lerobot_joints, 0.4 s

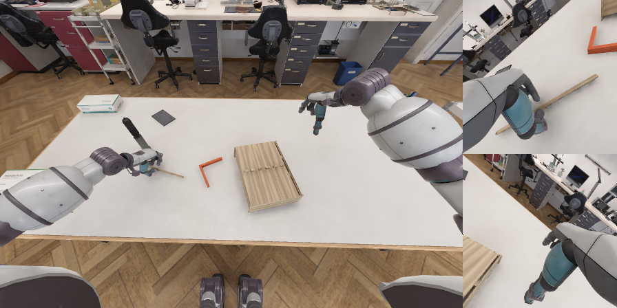R joints 52 56 -29 111 52 -74 23, 703 -333 243, 0 0 -100, 98 21 0, 85, tips 21 -13 152, 22 129 153, 8 54 93. L joints 18 65 -23 110 48 -43 17, 571 404 19, 0 0 -100, -96 30 0, 11, tips 24 -36 133, 26 -81 135, 9 -54 93. Torso joints 512. Base. Camera 166 1 714, 59 1 -81, 2 -100 0
{"right_j1.pos": 51.9, "right_j2.pos": 55.8, "right_j3.pos": -29.0, "right_j4.pos": 111.0, "right_j5.pos": 51.6, "right_j6.pos": -73.5, "right_j7.pos": 23.3, "right_grip.pos": 71, "right_thumb_x.pos": 21.0, "right_thumb_y.pos": -13.3, "right_thumb_z.pos": 151.5, "right_index_x.pos": 21.9, "right_index_y.pos": 128.9, "right_index_z.pos": 152.8, "right_middle_x.pos": 8.2, "right_middle_y.pos": 54.4, "right_middle_z.pos": 92.8, "left_j1.pos": 17.9, "left_j2.pos": 64.9, "left_j3.pos": -23.2, "left_j4.pos": 110.4, "left_j5.pos": 47.6, "left_j6.pos": -42.9, "left_j7.pos": 16.9, "left_grip.pos": 9, "left_thumb_x.pos": 24.1, "left_thumb_y.pos": -36.1, "left_thumb_z.pos": 133.2, "left_index_x.pos": 26.1, "left_index_y.pos": -80.9, "left_index_z.pos": 135.2, "left_middle_x.pos": 8.6, "left_middle_y.pos": -54.2, "left_middle_z.pos": 92.8, "t1.pos": 512.4, "forward.pos": 0.0, "left.pos": 0.0, "turn_left.pos": 0.0}

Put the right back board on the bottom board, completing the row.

{"right_j1.pos": 51.9, "right_j2.pos": 55.8, "right_j3.pos": -29.0, "right_j4.pos": 111.0, "right_j5.pos": 51.6, "right_j6.pos": -73.5, "right_j7.pos": 23.4, "right_grip.pos": 71, "right_thumb_x.pos": 21.0, "right_thumb_y.pos": -13.9, "right_thumb_z.pos": 151.5, "right_index_x.pos": 22.0, "right_index_y.pos": 128.7, "right_index_z.pos": 152.9, "right_middle_x.pos": 8.2, "right_middle_y.pos": 54.4, "right_middle_z.pos": 92.7, "left_j1.pos": 17.8, "left_j2.pos": 63.9, "left_j3.pos": -23.8, "left_j4.pos": 109.3, "left_j5.pos": 46.9, "left_j6.pos": -42.3, "left_j7.pos": 16.3, "left_grip.pos": 9, "left_thumb_x.pos": 24.1, "left_thumb_y.pos": -35.9, "left_thumb_z.pos": 133.3, "left_index_x.pos": 26.1, "left_index_y.pos": -80.9, "left_index_z.pos": 135.1, "left_middle_x.pos": 8.6, "left_middle_y.pos": -54.3, "left_middle_z.pos": 92.5, "t1.pos": 512.4, "forward.pos": 0.0, "left.pos": -0.1, "turn_left.pos": 0.0}
